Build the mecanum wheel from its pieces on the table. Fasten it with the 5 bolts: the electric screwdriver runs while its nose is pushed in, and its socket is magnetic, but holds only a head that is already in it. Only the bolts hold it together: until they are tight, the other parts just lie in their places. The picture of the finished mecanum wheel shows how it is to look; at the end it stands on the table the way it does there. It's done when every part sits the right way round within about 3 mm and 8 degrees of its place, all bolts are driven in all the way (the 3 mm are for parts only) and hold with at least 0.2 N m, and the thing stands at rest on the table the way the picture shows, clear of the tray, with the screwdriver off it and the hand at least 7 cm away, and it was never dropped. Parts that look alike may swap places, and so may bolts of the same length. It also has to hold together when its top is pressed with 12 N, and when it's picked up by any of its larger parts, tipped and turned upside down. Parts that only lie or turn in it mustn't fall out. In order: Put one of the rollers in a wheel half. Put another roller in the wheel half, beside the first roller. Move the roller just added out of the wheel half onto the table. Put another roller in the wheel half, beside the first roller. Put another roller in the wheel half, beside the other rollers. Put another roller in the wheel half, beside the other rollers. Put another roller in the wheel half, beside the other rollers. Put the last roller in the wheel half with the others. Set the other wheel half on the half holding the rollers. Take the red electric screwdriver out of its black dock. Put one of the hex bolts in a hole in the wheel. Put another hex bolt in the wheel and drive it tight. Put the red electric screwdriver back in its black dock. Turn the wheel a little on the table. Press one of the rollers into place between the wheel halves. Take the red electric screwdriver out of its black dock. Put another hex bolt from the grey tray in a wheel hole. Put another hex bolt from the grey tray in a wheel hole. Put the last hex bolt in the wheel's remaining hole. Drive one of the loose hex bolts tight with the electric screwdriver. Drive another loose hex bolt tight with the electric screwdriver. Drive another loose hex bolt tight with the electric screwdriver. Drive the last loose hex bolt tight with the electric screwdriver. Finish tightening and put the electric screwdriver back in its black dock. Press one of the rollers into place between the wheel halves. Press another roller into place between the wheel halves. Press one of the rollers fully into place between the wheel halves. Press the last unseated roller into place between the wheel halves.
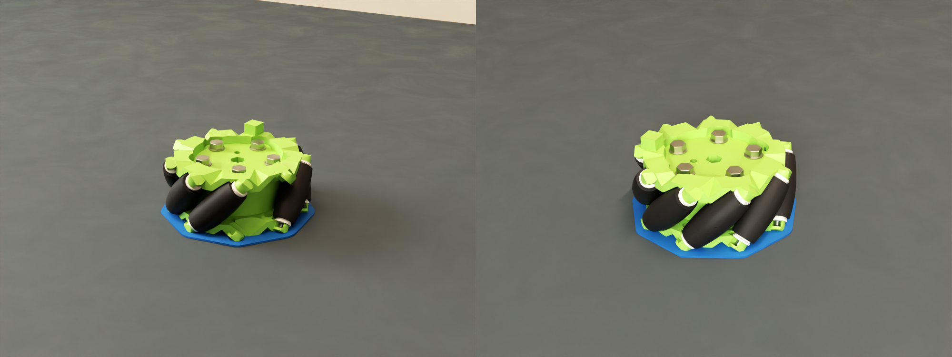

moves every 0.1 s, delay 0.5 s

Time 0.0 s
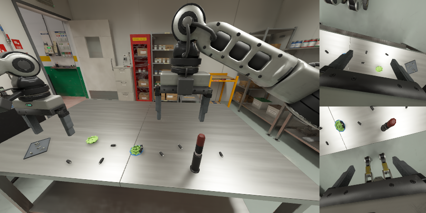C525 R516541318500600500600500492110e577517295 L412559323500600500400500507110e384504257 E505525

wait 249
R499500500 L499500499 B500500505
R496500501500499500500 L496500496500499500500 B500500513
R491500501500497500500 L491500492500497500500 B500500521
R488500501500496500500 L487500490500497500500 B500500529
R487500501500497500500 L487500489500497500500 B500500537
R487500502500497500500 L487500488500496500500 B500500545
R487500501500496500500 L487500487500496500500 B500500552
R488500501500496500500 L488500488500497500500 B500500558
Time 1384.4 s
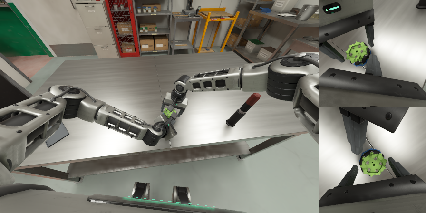C550 R516624342483598504405482524089e576534302 L520624329547560565553540425000e431559305 E505550

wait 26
L501501501
L502502502
L502503503
L501504504
L500504504
L500503503
L500502503
L500502503
L500501503
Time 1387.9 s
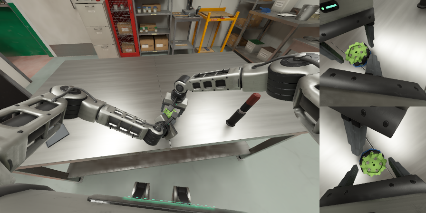C550 R516624342483598504405482524089e576534302 L521625330546560565553540425000e432559305 E505550

L501501502
L501501502
L501502501
hold
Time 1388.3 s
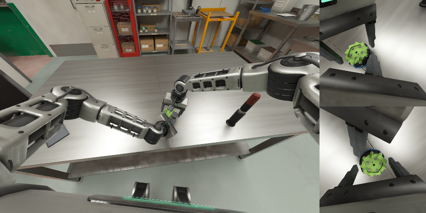C550 R516624342483598504405482524089e576534302 L521626332546560565553540425000e432560305 E505550

L502501500
hold
hold
R500500500
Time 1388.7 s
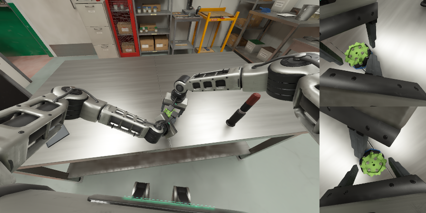C550 R516624342483598504405482524089e576534302 L521627333546560565553540425000e432560305 E505550

hold
hold
R500500500
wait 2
R501500501500503499500
R503500503499509497500
R505500506498516495500
R506500508497524493500
R507499509496528492500e482496504
R508499509495527493500
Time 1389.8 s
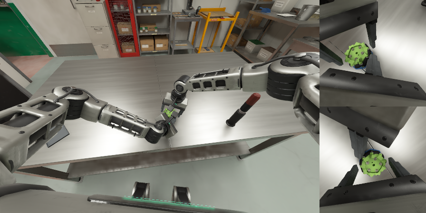C550 R516624342483598504405482524089e576534302 L521627333546560565553540425000e433560305 E505550

R506499509496521495500
R502500506497512497500
R499500504499505498500
R498500503
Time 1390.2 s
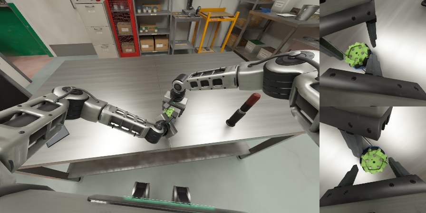C550 R518624344491599505412490546089e572534303 L521627333546560565553540425000e433560305 E505550

R499501502500500500500
hold
hold
hold
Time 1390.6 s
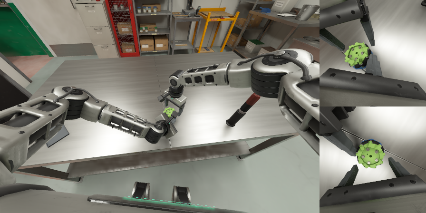C550 R520623348500600500429500571089e566534304 L521627333546560565553540425000e433560305 E505550

R500500501
hold
R500500500
hold
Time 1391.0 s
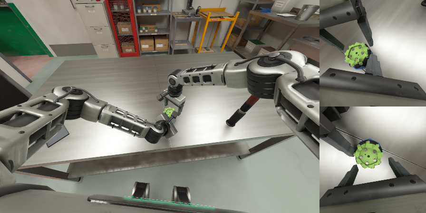C550 R519623349500600500430500572089e565535304 L521627333546560565553540425000e433560305 E505550

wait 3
R499502500
R498503499
R497502499
R498501499
R498502499
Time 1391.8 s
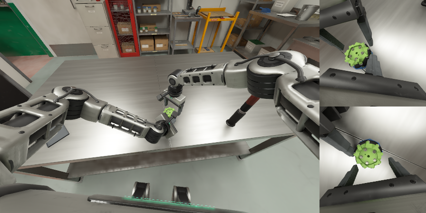C550 R519623349500600500430500572089e565535304 L521627333546560565553540425000e433560305 E505550

R497502498
R497503498
R496503497
R495504496
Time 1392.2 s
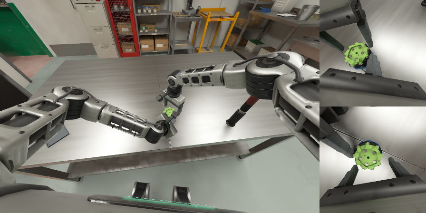C550 R519624348500600500430500572089e564535304 L521627333546560565553540425000e433560305 E505550

R495504495
hold
hold
hold
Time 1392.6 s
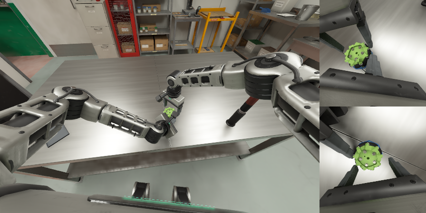C550 R518624348501600500430500571089e564535304 L521627333546560565553540425000e433560305 E505550

hold
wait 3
L502501500
L502502500
L503502501
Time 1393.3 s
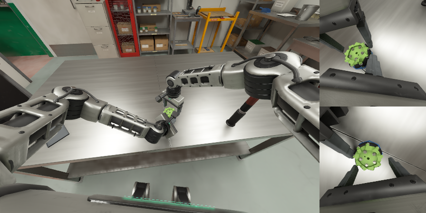C550 R518624348502600501429501571088e563535304 L521627333546560565553541426000e433560305 E505550

L503503502
L504503502
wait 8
R494504495
hold
R494504494
hold
hold
R493503494
hold
hold
hold
hold
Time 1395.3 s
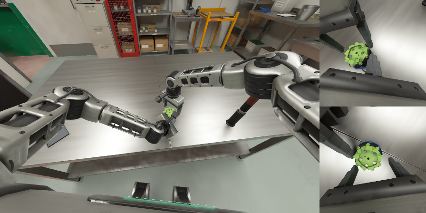C550 R518624348502600501429501571088e563535304 L521627333545560566553541426000e433560305 E505550

hold
hold
R492503493
hold
hold
hold
R494505497
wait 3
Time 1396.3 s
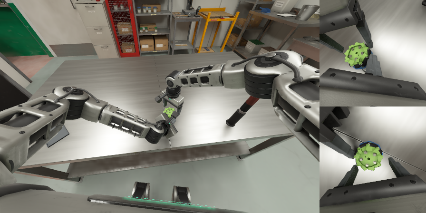C550 R518624348502600501429501570089e563535304 L521627333545560566553541426000e433560305 E505550

hold
hold
hold
hold
hold
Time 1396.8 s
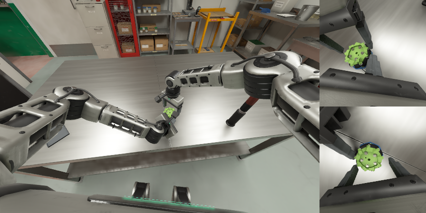C550 R518624348502600500429501571089e563535304 L521627333545560566553541426000e433560305 E505550

hold
hold
hold
L503503502
L502501501
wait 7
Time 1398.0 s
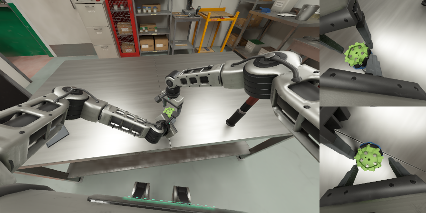C550 R518624348502600500429502571089e563535304 L521627333546560565553541425000e433560305 E505550

R493505497
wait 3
R493504497
hold
hold
R494503497
R494502497
R494502497e500497500
R494502497
hold
R498499503
hold
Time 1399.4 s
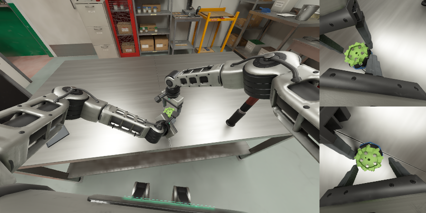C550 R517624347502600500429502571089e563535304 L521627333546560565553540425000e433560305 E505550

hold
R499499503
hold
hold
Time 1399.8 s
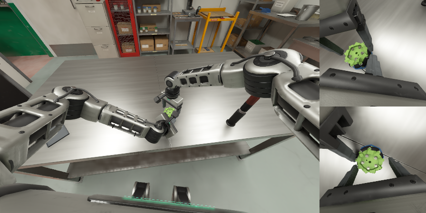C550 R517624346501600499430502571089e563534304 L521627333546560565553540425000e433560305 E505550

R499500503
R500500503
R501501504
R503501504
R503501504
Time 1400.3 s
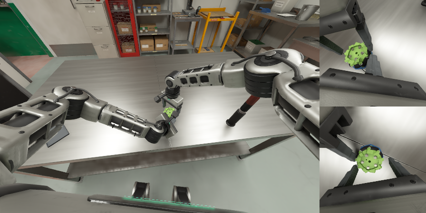C550 R517624346501600499430501572089e563534304 L521627333546560565553540425000e433560305 E505550

R502501504
hold
hold
R500500501
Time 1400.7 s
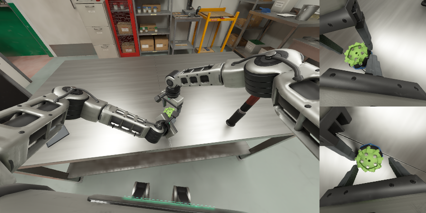C550 R517623347501600499430501571089e563534304 L521627333546560565553540425000e433560305 E505550

hold
hold
hold
hold
hold
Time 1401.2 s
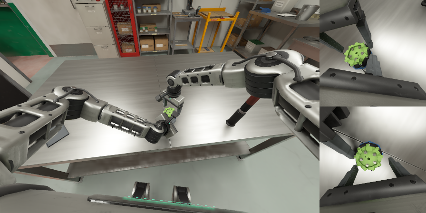C550 R518624348501600500430501572089e564534304 L521627333546560565553540425000e433560305 E505550

R501500501
R503500501
R505500499
R505500496
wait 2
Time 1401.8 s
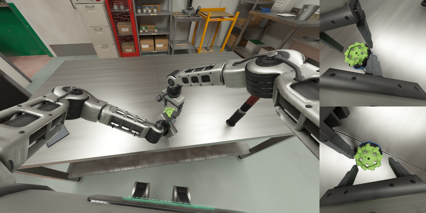C550 R518623348500600500430500572089e564534304 L521627333546560565553540425000e433560305 E505550

hold
hold
hold
hold
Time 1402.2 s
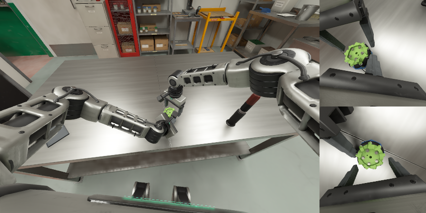C550 R520623347500600500430500572089e566534304 L521627333546560565553540425000e433560305 E505550

hold
R501500500
L501500500
L500499499
L499498499
L499498499
L499499498
L500499497
L500498496
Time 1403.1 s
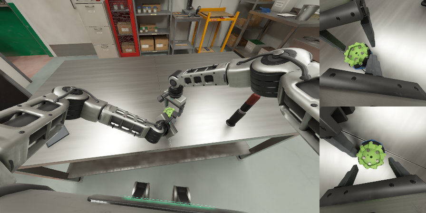C550 R520623347500600500430500572089e566533304 L521627333546560565553540425000e433560305 E505550

L500498497
hold
L500500500
hold
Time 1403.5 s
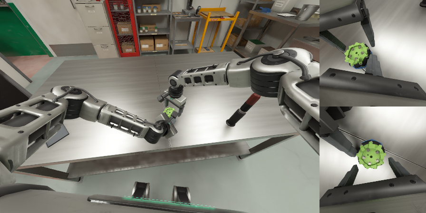C550 R520623347500600500430500572089e566533304 L521626332547560565553540425000e432560305 E505550

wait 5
R499501500500499500500
R498501499501495501500
R497500497503488503500
R495499494504480506500
R494499492504474507500e516498497
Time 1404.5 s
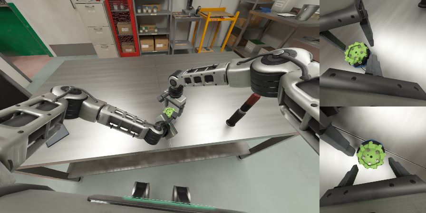C550 R520623347500600500430500572089e566533304 L521625331546560565553540425000e432560305 E505550

R493500491504472507500
R494500492504476507500
R496500494502483505500
R497499497501490503500
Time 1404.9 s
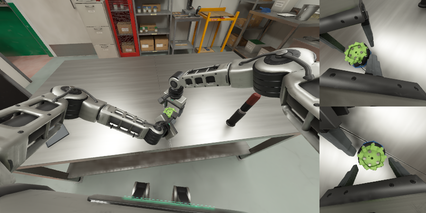C550 R519623346497600503422496562089e568533304 L521625331547560565553540425000e432560305 E505550

hold
hold
hold
hold
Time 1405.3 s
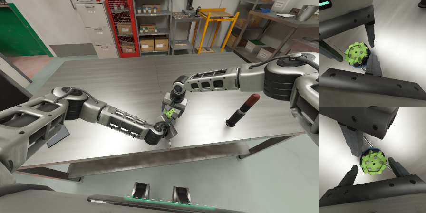C550 R516624343485599505406484529089e574535302 L521627331547560565553540425000e432560305 E505550

hold
hold
hold
hold
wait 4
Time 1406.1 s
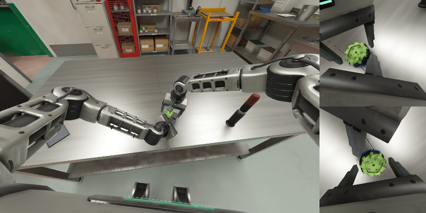C550 R516624342483599504404483524089e576535302 L521627331546560565553540425000e432560305 E505550

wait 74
L500500501
L500501502
L500502504
L500502504
L501501503
L501501502
L501501501
L501502501
hold
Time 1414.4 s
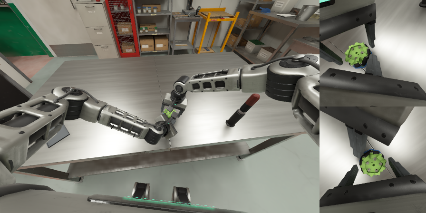C550 R516624342483599504404483524089e576535302 L521627332546560565553540425000e432560305 E505550

L501502501
R500501500
hold
hold
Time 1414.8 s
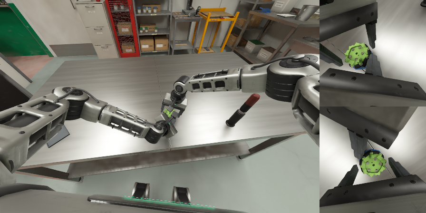C550 R516624342483599504404483524089e576535302 L521628333546560565553540425000e433560305 E505550

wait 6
R499500500
R498500500
R497500500500501500500
R498501501500503500500
R498501500500503500500
R498500500500503500500
R497500500500504500500e497496501
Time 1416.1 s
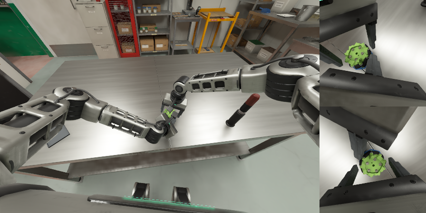C550 R515624342483599504404483524089e575535302 L521628333546560565553540425000e433561305 E505550

R498500500500504500500
R497500500500503501500
R497500500500503501500
R496500500500504501500
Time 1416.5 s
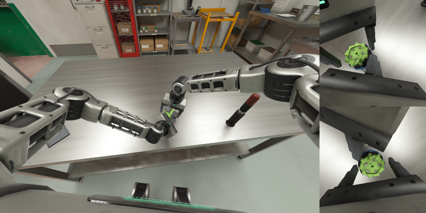C550 R515624342484599505405483527089e575535302 L521628333546560565553540425000e433561305 E505550

R495499500499504500500
R495498500500504501500
R495498500500503501500
R494497500500503501500
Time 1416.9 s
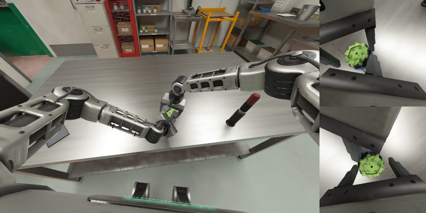C550 R514624342484599506407483532089e574534303 L521627333546560565553540425000e433560305 E505550

R494497501500503501500
R494497501500503502500
R495497500
R496497500
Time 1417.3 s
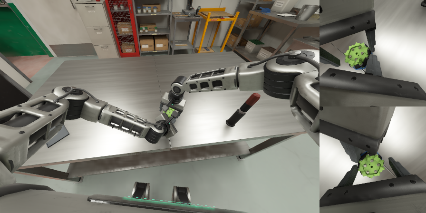C550 R514624342485599507409484537090e573534303 L521627333546560565553540425000e433560305 E505550

R496497500
hold
hold
hold
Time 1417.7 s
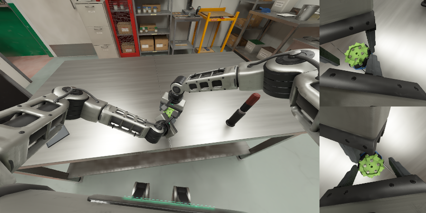C550 R514624342486599507410484541090e573533303 L521627333546560565553540425000e433560305 E505550

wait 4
L502502501
hold
L503501502
L504501502
L504500503
L504499504
L505499504
L506499504
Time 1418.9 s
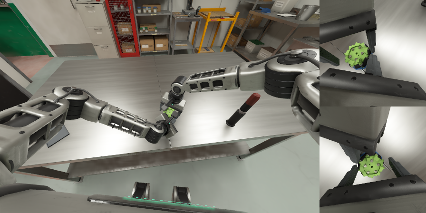C550 R514623342485599507410483541090e573533303 L521627333546560565553540425000e433560305 E505550

L507500505
L506500506
L507501506
L507502506
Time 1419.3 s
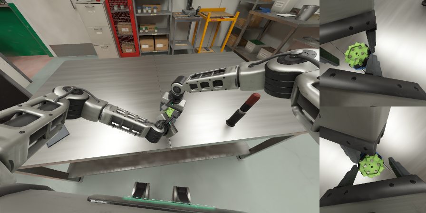C550 R514623342485599507410484541090e574533303 L521627333545561565553540425000e433560305 E505550

L506502505
L505502504
L504502503
L503502502
L503503502
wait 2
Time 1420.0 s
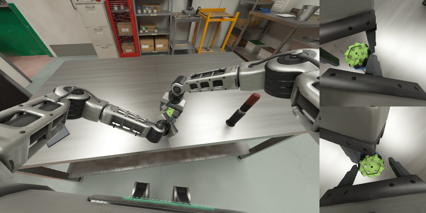C550 R514623342485599507410484541090e574533303 L522627334545561565553541426000e434560306 E505550

hold
hold
hold
hold
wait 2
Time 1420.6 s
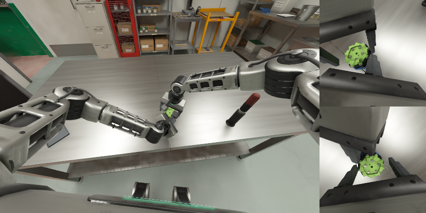C550 R514623342485599507410484541090e574533303 L521627333546560566553541426000e433560305 E505550

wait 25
L502502502
hold
L503501501
L504501502
L505500503
L505500504
hold
L506500504
L507500504
L507501506
hold
L508502505
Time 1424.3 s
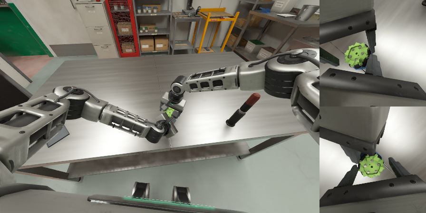C550 R514623342485599507410484541090e574533303 L522627333545561565553540425000e433560305 E505550

L506502504
L504501503
L503502502
L503502501
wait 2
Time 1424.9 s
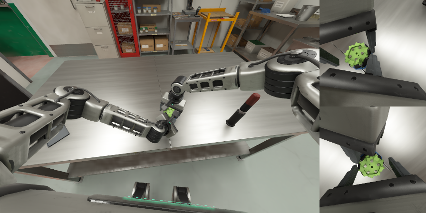C550 R514623342485599507410484541090e574533303 L522627334545561566553541426000e434560306 E505550

hold
hold
hold
hold
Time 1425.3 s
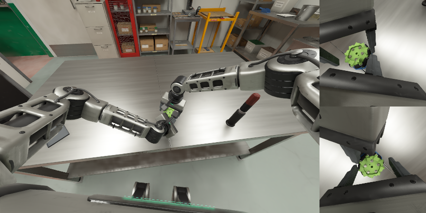C550 R514623342485599507410484541090e573533303 L521627333545560566553541426000e433560305 E505550

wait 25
R497499502500499501500
R498500502
R499500502501499501500
R500501503
R501501503
R502501502
R502500501 L502502502
R503500500 L500502502
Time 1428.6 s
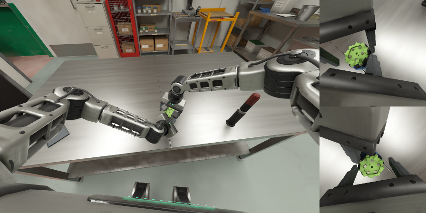C550 R514623342485599506410484541089e573533303 L522627333546560566553541426000e433560305 E505550

L500503503
R502501500 L500503504
L501504504
R501501500 L502505503
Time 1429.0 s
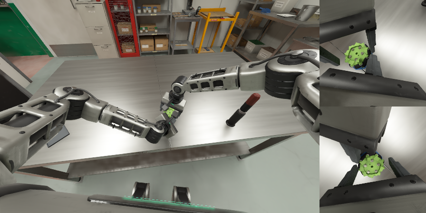C550 R514623342485599507410483540089e574533303 L522627333546560565553541426000e433560305 E505550

hold
L501504504
L502505503
L503505502
